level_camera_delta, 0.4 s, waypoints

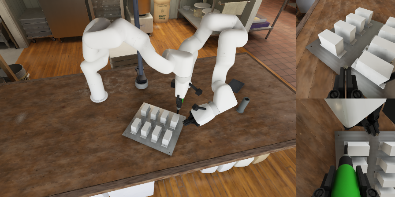R 184 674 662, 5 100 -2, -42 0 -91, 34. L 227 776 575, -84 50 -19, -22 0 98, 2. Camera 1624, 0 71 70, 100 0 0

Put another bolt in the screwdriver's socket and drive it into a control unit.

R499467500500500500466 L500500500500500500498
